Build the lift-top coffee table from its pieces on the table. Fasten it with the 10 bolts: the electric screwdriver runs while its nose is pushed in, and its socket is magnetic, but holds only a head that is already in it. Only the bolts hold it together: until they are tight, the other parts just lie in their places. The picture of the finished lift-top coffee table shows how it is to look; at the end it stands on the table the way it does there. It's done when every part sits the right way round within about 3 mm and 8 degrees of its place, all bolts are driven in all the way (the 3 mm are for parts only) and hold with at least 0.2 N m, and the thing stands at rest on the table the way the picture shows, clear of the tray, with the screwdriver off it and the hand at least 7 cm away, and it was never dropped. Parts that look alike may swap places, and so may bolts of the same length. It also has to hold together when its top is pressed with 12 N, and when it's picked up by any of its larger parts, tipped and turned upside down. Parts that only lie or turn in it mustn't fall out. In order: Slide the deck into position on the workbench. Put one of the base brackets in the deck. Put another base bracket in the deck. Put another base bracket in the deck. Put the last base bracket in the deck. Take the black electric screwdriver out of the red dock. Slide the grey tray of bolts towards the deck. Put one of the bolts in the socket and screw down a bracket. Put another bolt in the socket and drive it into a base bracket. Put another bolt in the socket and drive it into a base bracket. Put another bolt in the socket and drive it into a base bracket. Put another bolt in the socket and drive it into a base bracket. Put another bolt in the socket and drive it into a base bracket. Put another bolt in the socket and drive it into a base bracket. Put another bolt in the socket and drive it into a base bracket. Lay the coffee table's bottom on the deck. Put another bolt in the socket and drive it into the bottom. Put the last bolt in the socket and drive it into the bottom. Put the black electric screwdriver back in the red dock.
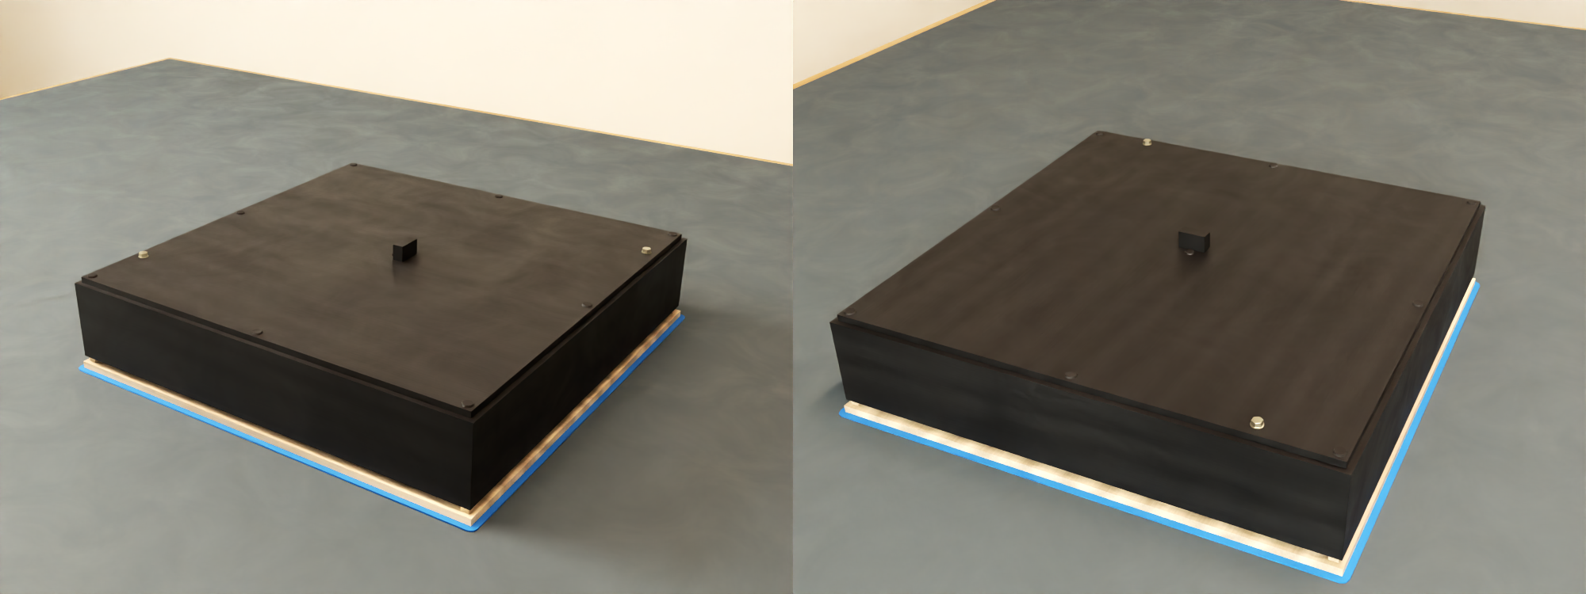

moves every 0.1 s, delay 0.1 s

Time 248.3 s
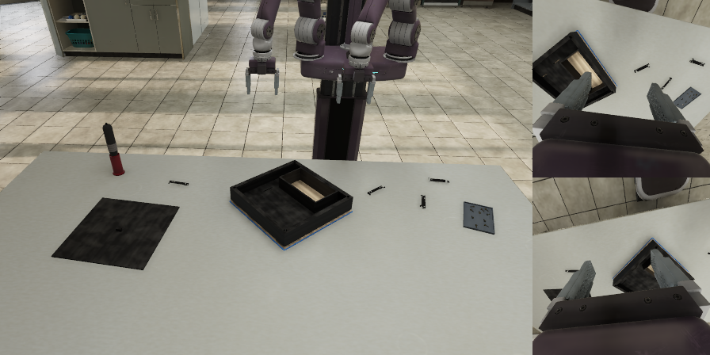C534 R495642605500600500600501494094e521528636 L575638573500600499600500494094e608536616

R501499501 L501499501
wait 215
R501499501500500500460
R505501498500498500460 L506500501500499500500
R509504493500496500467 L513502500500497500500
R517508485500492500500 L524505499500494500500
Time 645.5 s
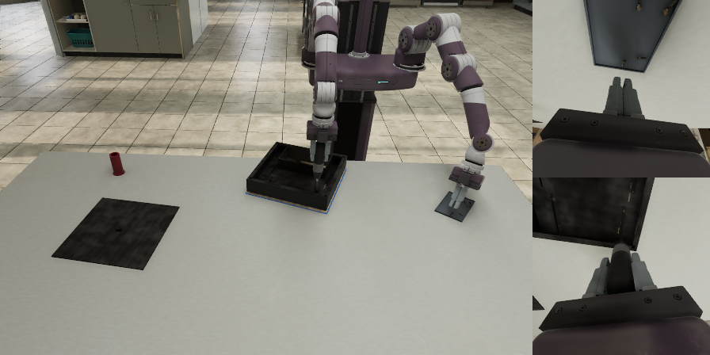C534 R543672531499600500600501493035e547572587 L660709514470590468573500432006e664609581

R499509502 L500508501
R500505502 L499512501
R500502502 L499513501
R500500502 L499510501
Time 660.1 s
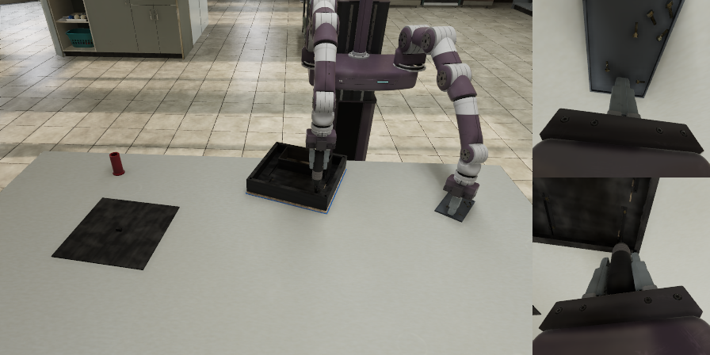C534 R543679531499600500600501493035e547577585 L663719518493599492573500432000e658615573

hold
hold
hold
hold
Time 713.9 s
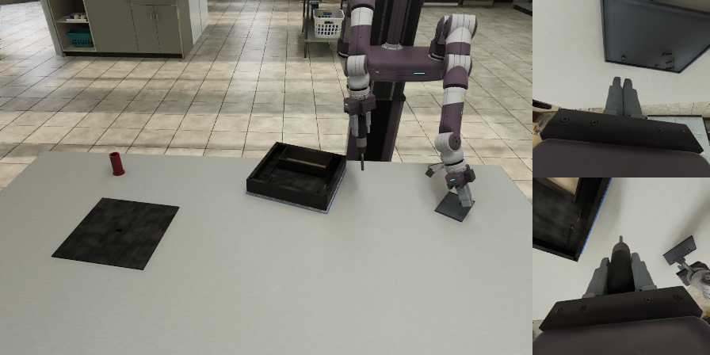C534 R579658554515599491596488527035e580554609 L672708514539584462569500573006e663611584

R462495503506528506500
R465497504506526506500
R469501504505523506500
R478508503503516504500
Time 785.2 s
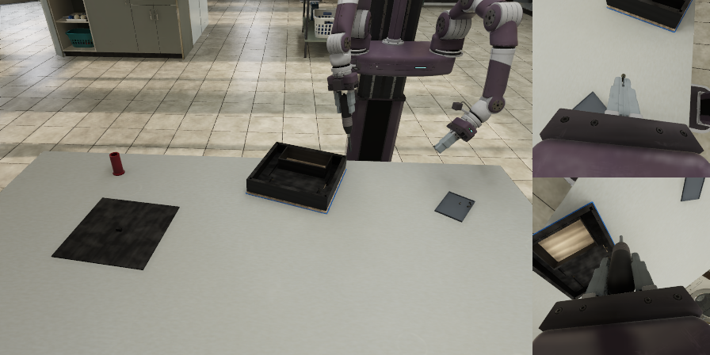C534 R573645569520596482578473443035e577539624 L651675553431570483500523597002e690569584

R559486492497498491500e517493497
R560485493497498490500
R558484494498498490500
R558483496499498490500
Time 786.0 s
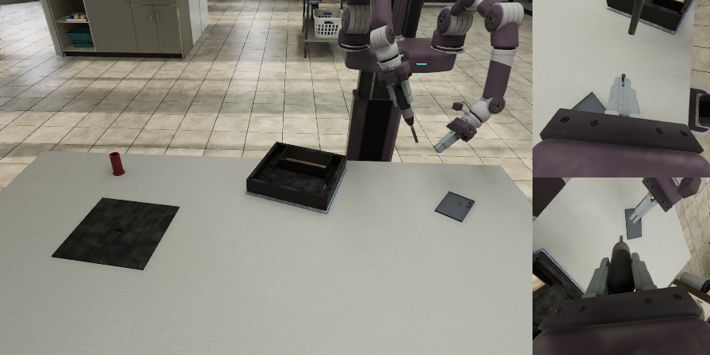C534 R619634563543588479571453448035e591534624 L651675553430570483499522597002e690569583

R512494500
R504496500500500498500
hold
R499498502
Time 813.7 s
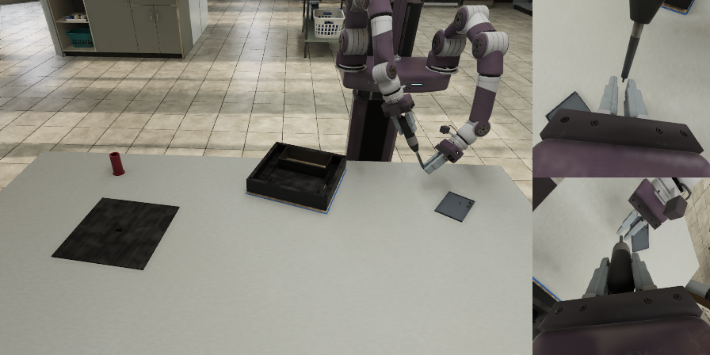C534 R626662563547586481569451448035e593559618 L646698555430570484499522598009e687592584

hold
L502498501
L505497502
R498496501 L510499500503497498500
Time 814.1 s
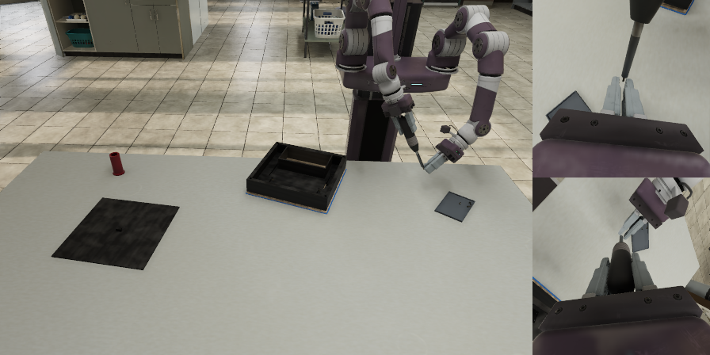C534 R626662563547586481570451448035e593559618 L647697555430570484499522598010e687591584

R496494502 L514502498508494495500
R488492502499499502500 L518508493515489490500
R478491501499499505500 L520514489522483485503
R464492499498498509500 L522516484526477480503
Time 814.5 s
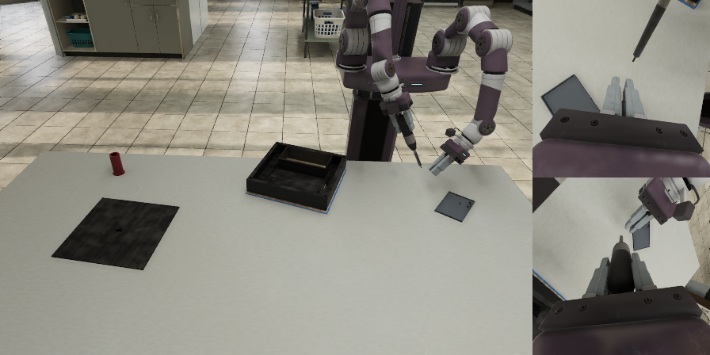C534 R622660563544588481572453449035e592557619 L655701552442581489486503599013e688589582

R453495498499496512500 L525515481526474477496
R449497499500495513500 L527511481521473476500
R450498501500495513500 L527507481516473475500
R450498504501494514500 L528503480513473475500
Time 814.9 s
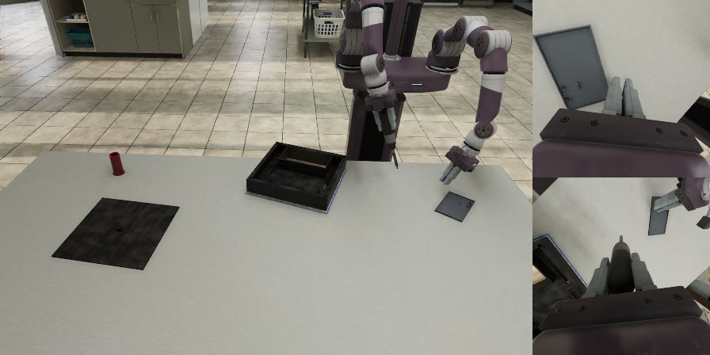C534 R605659562532593483581464453035e588554619 L664706545468595500453484587008e684588576

R446496507503493515500 L530500479510473474500
R445496509505492515500 L528500480507475476500
R446494510505492514500 L522504484503481481500
R451494511506492512500 L514508490501489487500
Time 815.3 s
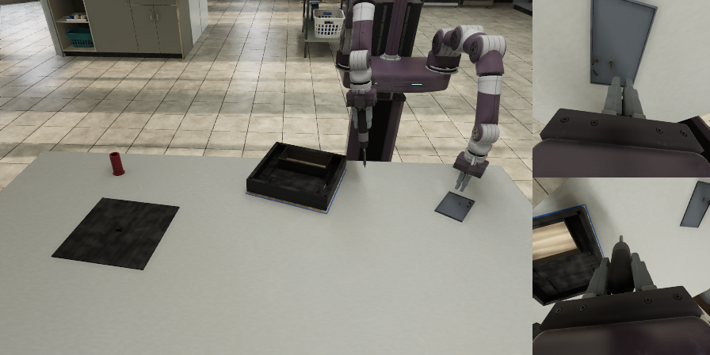C534 R582658565514599490591484461035e583551619 L675707536499600507422494562008e679592573

R455495512506491510500 L506509496500495493500
R462500511506492509500 L501507500
R475510508504495506500 L500503502
R487518506502497503500
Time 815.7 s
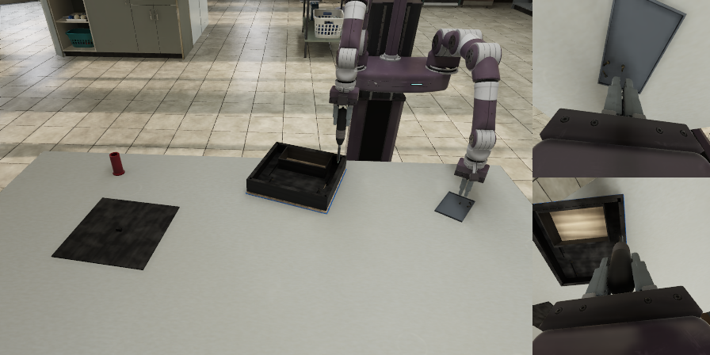C534 R564659570500600500596500471035e577551617 L677710534506599508417501556008e677597572

R495522503501499501500
R499520501
R501514501
R501507501
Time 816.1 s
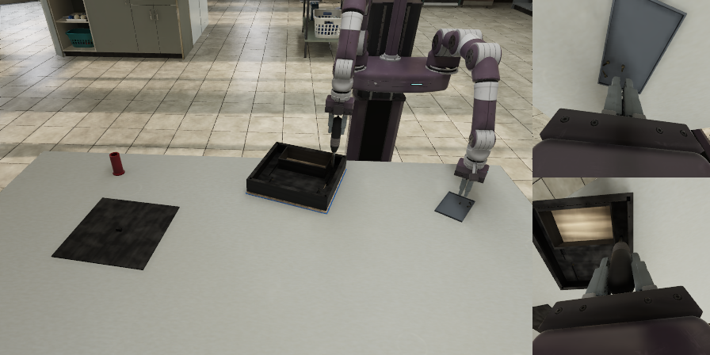C534 R563667570500600501596501472035e576555613 L677710534506599508417501556008e677597572

hold
hold
hold
hold
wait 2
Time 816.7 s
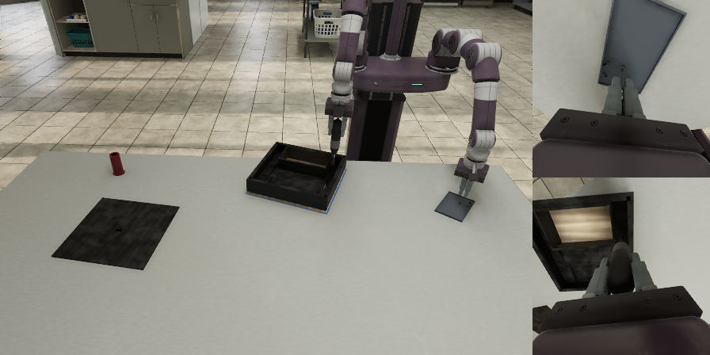C534 R563668570500600501596501472035e575557612 L677710534507599508417501556008e677597572

hold
hold
hold
hold
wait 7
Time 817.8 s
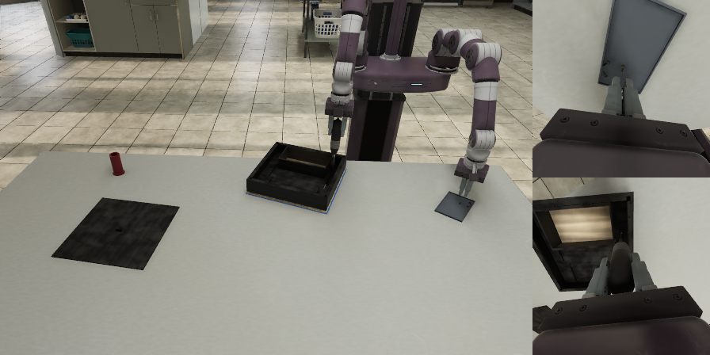C534 R563668570500600501596501472035e575557612 L677710534507599508417501556008e677597572

hold
hold
hold
hold
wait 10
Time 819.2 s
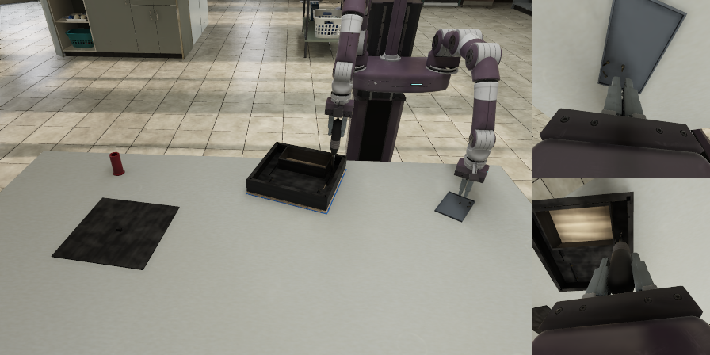C534 R563668570500600501596501472035e575557612 L677710534507599508417501556008e677597572

hold
hold
hold
hold
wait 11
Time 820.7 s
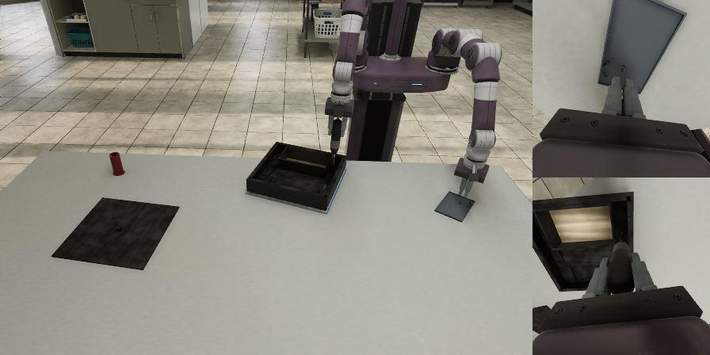C534 R563668570500600501596501472035e575557612 L677710534507599508417501556008e677597572

hold
hold
hold
hold
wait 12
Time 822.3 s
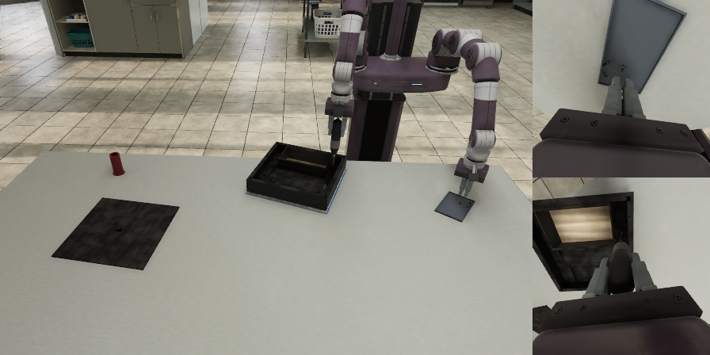C534 R563668570500600501596501472035e575557612 L677710534507599508417501556008e677597572

hold
hold
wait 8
R500499502
R501503502
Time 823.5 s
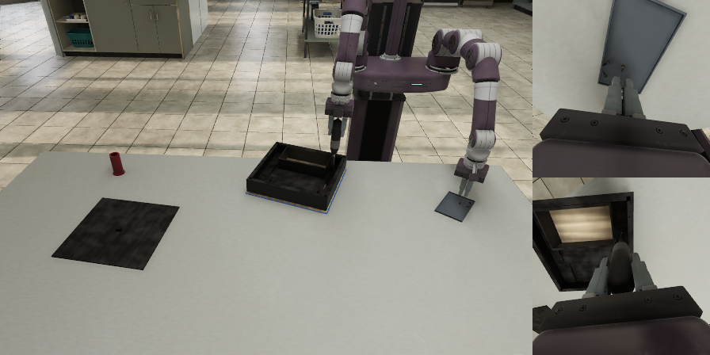C534 R563668570500600501596501472035e575557612 L677710534507599508417501556008e677597572

R501508502 L500500501
R502510502 L500503501
R501510502 L501507501
R501506502 L501512501500499500500
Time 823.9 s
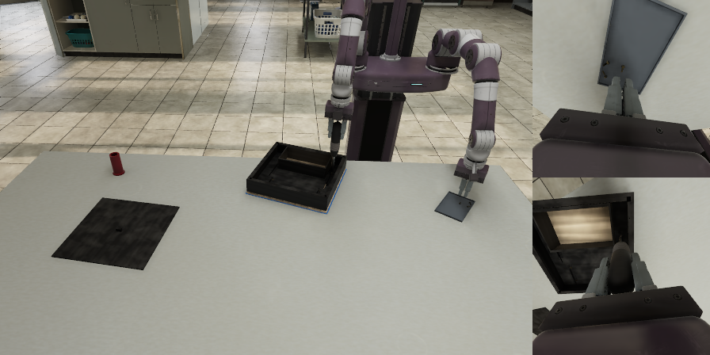C534 R563672570500600501596501472035e575559610 L677711534507599508417501556008e677599572

R501503501 L501515501
R501501501 L500513501
L500509502
R500499502 L500506502
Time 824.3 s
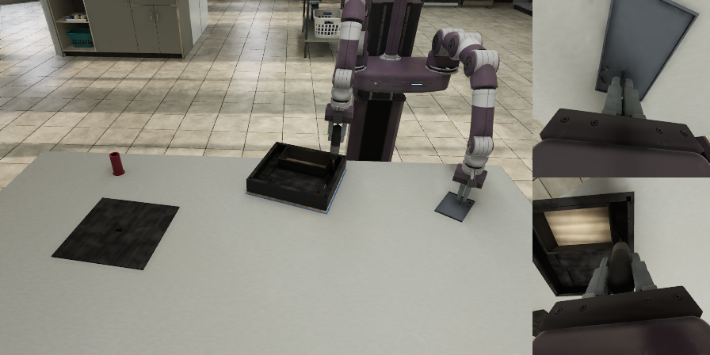C534 R564674570500600501596501472035e575560609 L677717534506599509417501556008e677603571

R500500502 L501506502
L501504501
L500503500
hold
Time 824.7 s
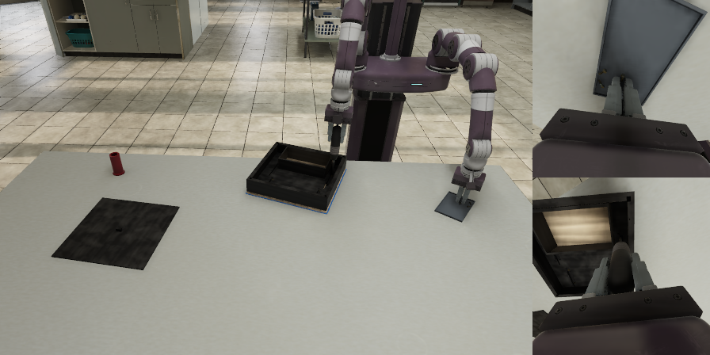C534 R563675571500600500596500472035e575561609 L677719534506599508417501556008e677606571

hold
R501499500501500501500
hold
R500498501
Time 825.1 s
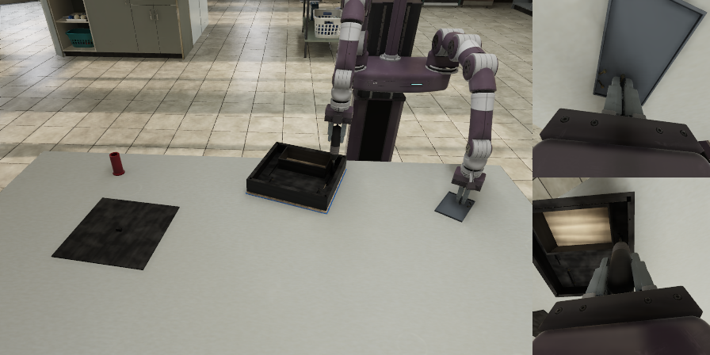C534 R564675571499600501596501472035e575561609 L677719534506599508417501556008e677606571

hold
hold
hold
hold
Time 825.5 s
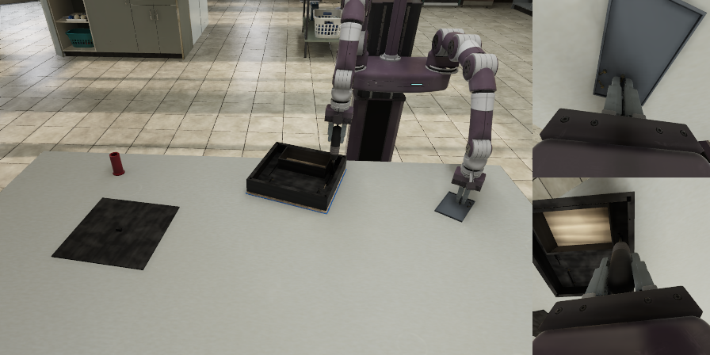C534 R563675571499600501596501472035e575561609 L677719534506599508417501556008e677606571

hold
hold
hold
hold
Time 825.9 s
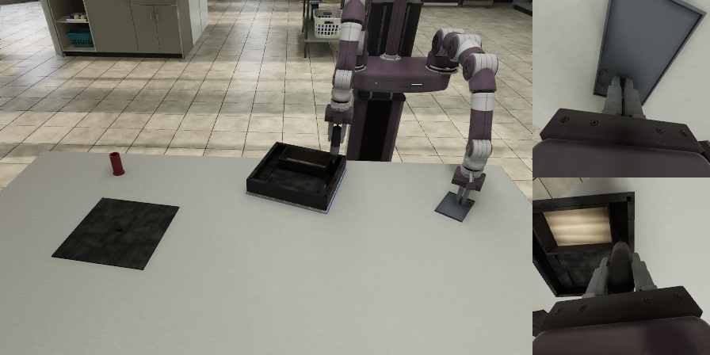C534 R563675571499600501596501472035e575561609 L677719534506599508417501556008e677606571

hold
hold
hold
hold
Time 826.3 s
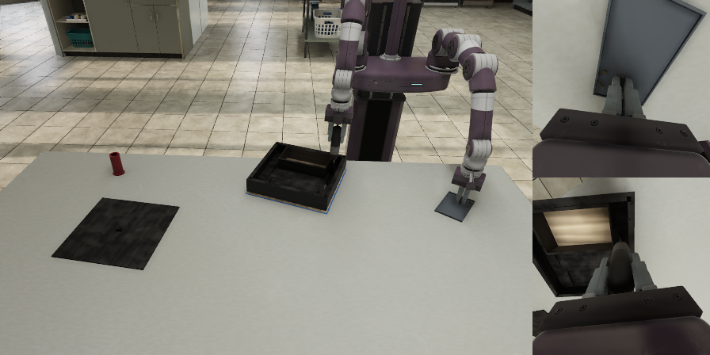C534 R563675571499600501596501472035e575561609 L677719534506599508417501556008e677606571

hold
hold
hold
hold
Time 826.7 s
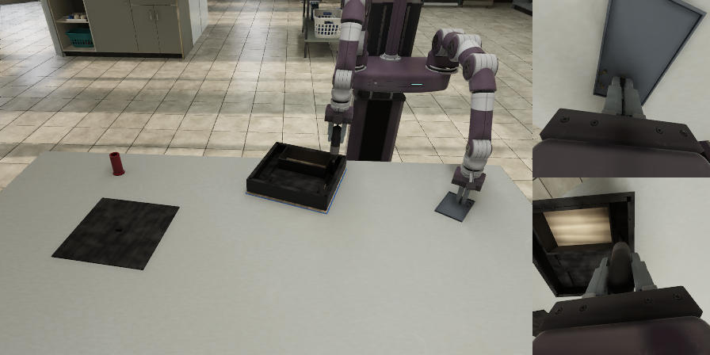C534 R563675571499600501596501472035e575561609 L677719534506599508417501556008e677606571

hold
hold
hold
hold
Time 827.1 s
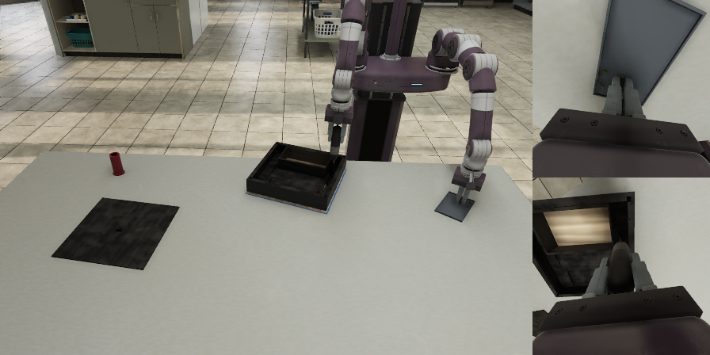C534 R563675571499600501596501472035e575561609 L677719534506599508417501556008e677606571

hold
hold
hold
hold
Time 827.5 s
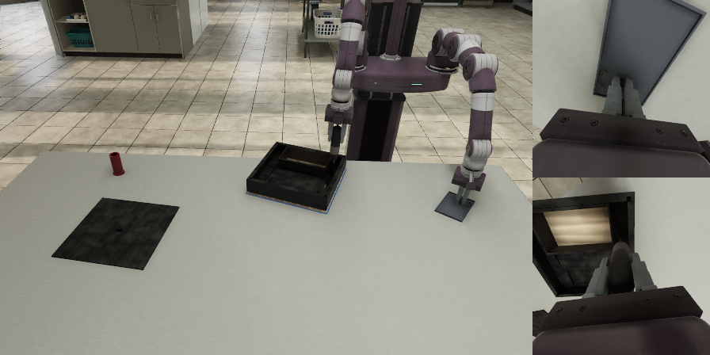C534 R563675571499600501596501472035e575561609 L677719534506599508417501556008e677606571

hold
hold
hold
R500499501 L500501501500499500492
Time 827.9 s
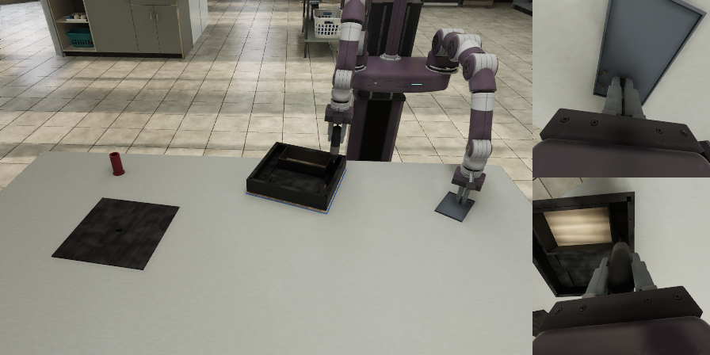C534 R563675571499600501596501472035e575561609 L677719534506599508417501556008e677606571

R500500501 L500500501
R500501501
R500501501
R500501502 L501499501
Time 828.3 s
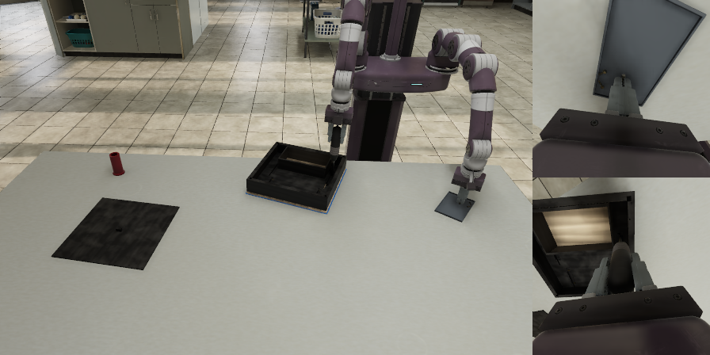C534 R563676570500600501596501472035e575561609 L677719534506599508417501555002e677606571

R500502502 L501497502
R500503501 L500494501
R500504501 L500490501
L500485501
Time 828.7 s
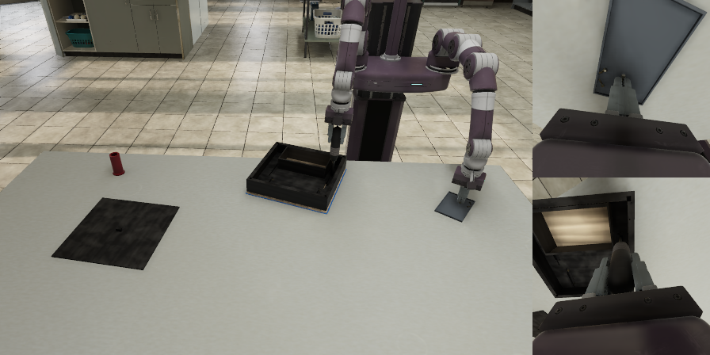C534 R564676570499600501596501472035e575562608 L677718534506599508416501555002e677605571

R500503502 L500481501
L499478500
L500480501
L500486501
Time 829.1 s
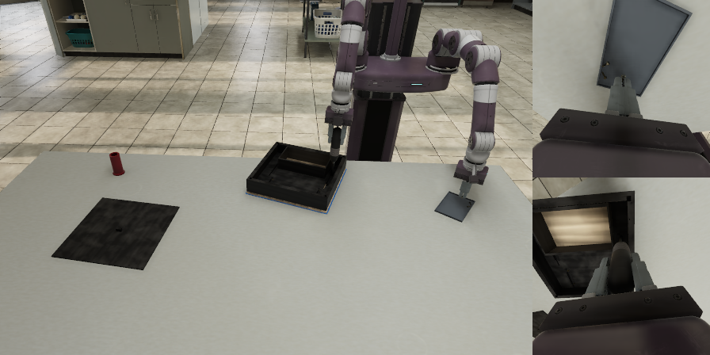C534 R564677570499600501596501472035e575562608 L677711534506599508416501555002e677598572

hold
R500503502
L500499500
R499503502
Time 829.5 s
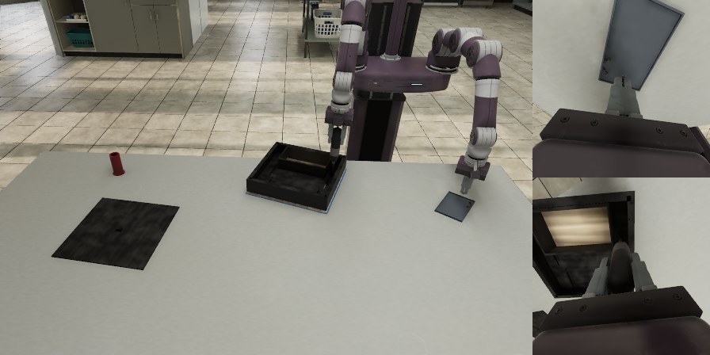C534 R564677570499600501596501472035e575562608 L677708534506599508416501555002e677595572

hold
hold
R500503501 L500499501
hold
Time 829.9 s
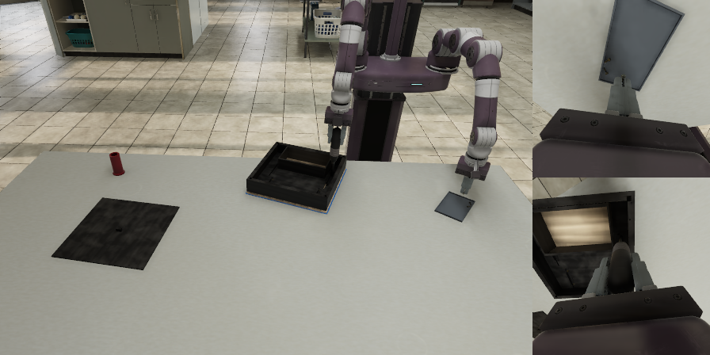C534 R564677570499600501596501472035e574562608 L677708534506599508416501555002e677595572

hold
hold
R500503502
hold
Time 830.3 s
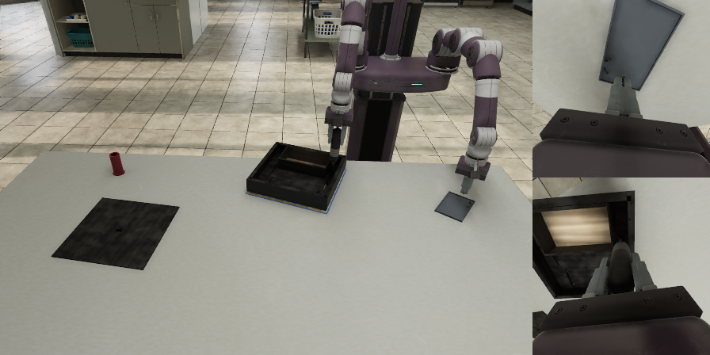C534 R564677570499600501596501472035e574562608 L677708534506599508416501555002e677595572

R500503502
hold
hold
R499503502
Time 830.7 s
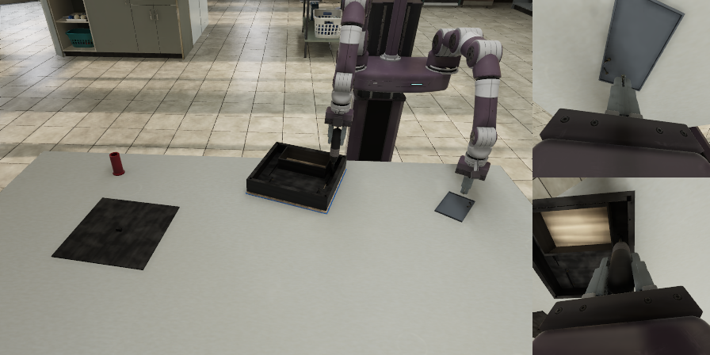C534 R564677570499600501596501472035e575562608 L677708534506599508416501555002e677595572

hold
R500503501
R500503501
hold
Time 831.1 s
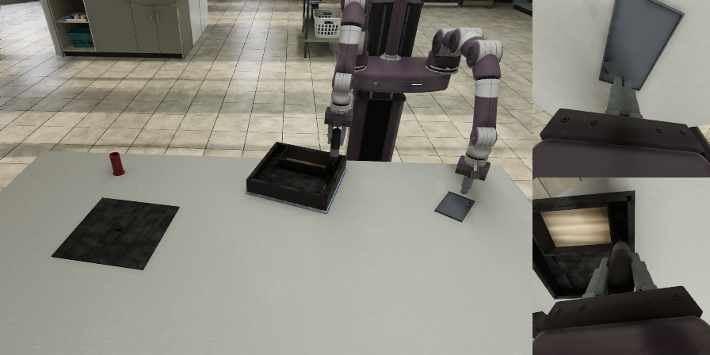C534 R564677570499600501596501472035e574563608 L677708534506599508416501555002e677595572

hold
hold
R500503502
hold
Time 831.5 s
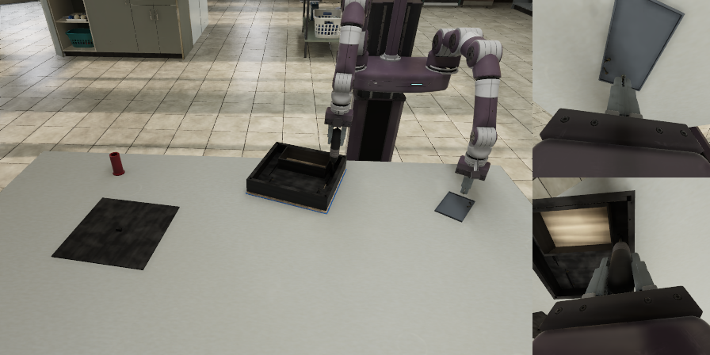C534 R564678570499600501596501472035e574563608 L677708534506599508416501555002e677595572

hold
hold
hold
hold
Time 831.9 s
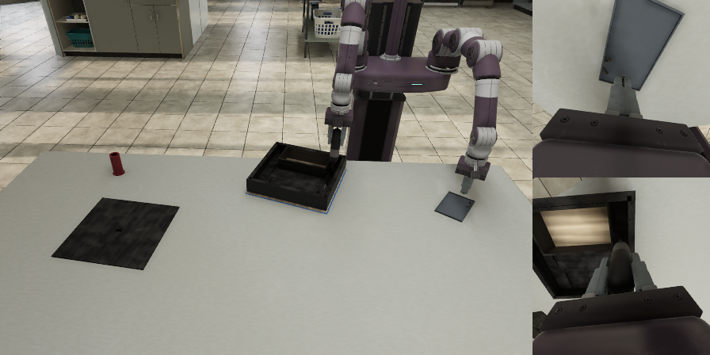C534 R564678570499600501596501473035e574563608 L677708534506599508416501555002e677595572

hold
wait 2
R500501501
R500499501
R500496501
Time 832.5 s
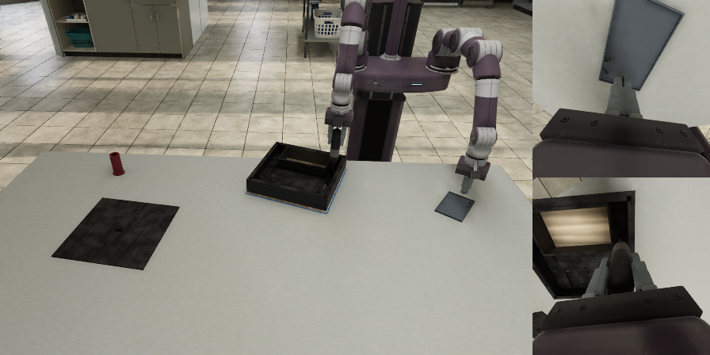C534 R564678570499600501596501472035e574563608 L677708534506599508416501555002e677595572

R500492502
R500485502
R500476501
R500468501
